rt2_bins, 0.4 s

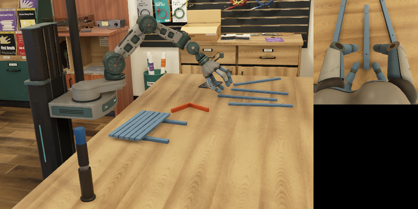R 736 291 825, 65 -6 -76, -60 -66 -46, 63, tips 0 -41 158, 41 0 158, 0 41 158, -41 0 158. Base. Camera 994 -1666 1400, -30 90 -32, 95 30 -5

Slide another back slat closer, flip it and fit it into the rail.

0 136 128 126 128 126 128 155 128 128 128 128 128 128 128 128 128 128 128 128 128 128 128
